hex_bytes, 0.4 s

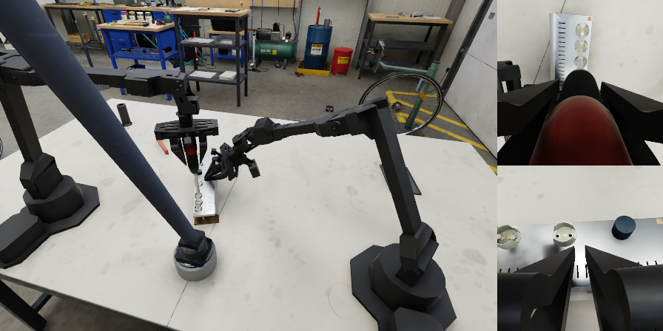R -125 519 618, -70 71 -9, -13 -1 99, 8. L -146 393 542, 1 100 -1, -99 1 -14, 35. Camera 571, 0 60 80, 100 -1 0

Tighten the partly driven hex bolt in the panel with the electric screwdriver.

800800800800800800DFB81A8047F580180080CA4A
